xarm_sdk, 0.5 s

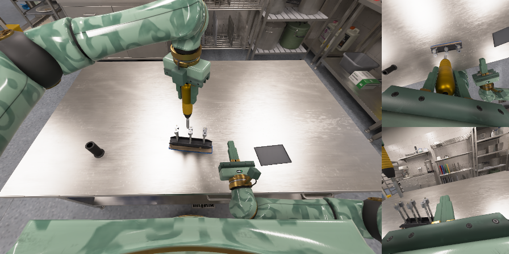R 379 -147 945, 100 5 0, 5 -100 0, 0. L 454 10 1111, 0 0 -100, -50 -87 0, 33. Base. Head 0 55. Camera 117 -1 1433, 57 0 -82, 0 -100 0
right.set_servo_cartesian([379.0, -146.6, 945.1, 18.1, -89.8, 164.9])
right.set_gripper_position(0)
left.set_servo_cartesian([454.4, 10.1, 1111.0, -180.0, 0.2, -29.8])
left.set_gripper_position(258)
base.move(0.0, 0.0, 0.0)
head.move(0.0, 54.9)

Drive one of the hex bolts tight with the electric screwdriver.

right.set_servo_cartesian([378.7, -146.2, 945.5, 24.8, -89.8, 158.2])
left.set_servo_cartesian([455.7, 2.5, 1093.2, -180.2, -0.2, -29.9])
left.set_gripper_position(185)
